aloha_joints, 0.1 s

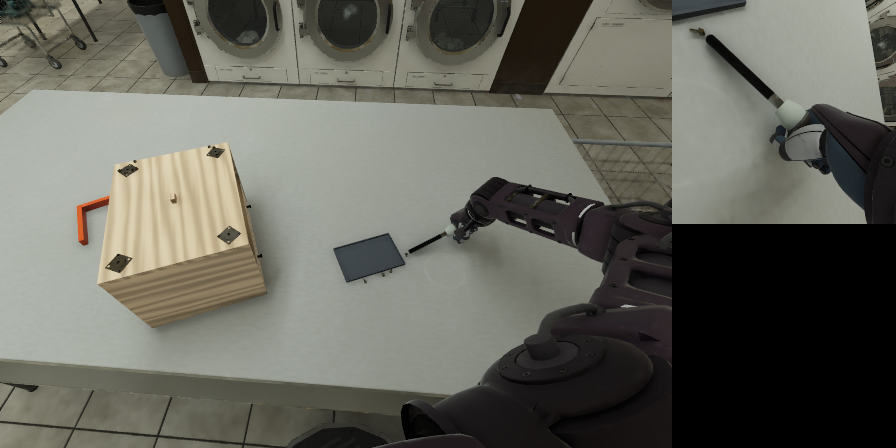R joints 26 72 -55 75 61 -45 10, 387 -519 13, -36 -22 -91, 93 -10 -34, 0, tips 30 53 86, 17 30 59, 5 29 59, -7 26 55, -18 25 53. Torso joints 694. Base. Head -26 51. Camera 119 -37 649, 56 -27 -78, -44 -90 0
[0.460, 1.259, -0.959, 1.300, 1.058, -0.787, 0.183, 0.00, 0.030, 0.053, 0.086, 0.017, 0.030, 0.059, 0.005, 0.029, 0.059, -0.007, 0.026, 0.055, -0.018, 0.025, 0.053, 0.694, 0.000, 0.000, 0.000, -0.450, 0.897]

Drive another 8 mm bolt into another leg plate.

[0.476, 1.245, -0.955, 1.289, 1.054, -0.801, 0.176, 0.00, 0.028, 0.056, 0.085, 0.018, 0.039, 0.046, 0.004, 0.039, 0.051, -0.009, 0.035, 0.046, -0.019, 0.034, 0.039, 0.694, 0.000, 0.000, 0.000, -0.448, 0.897]
